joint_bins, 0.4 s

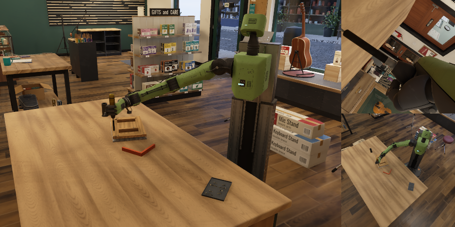R joints 1 64 66 12 -26, 559 -678 186, 67 -74 -5, 74 67 -5, 0, tips 35 64 102, 19 38 67, 5 36 67, -9 34 61. Torso joints 637. Base. Camera 1730 434 750, -82 -46 -34, -50 87 1

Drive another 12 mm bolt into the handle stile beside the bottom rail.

129 124 126 129 124 0 128 128 128 128 128 128 128 128 128 128 128 128 128 128 128 128
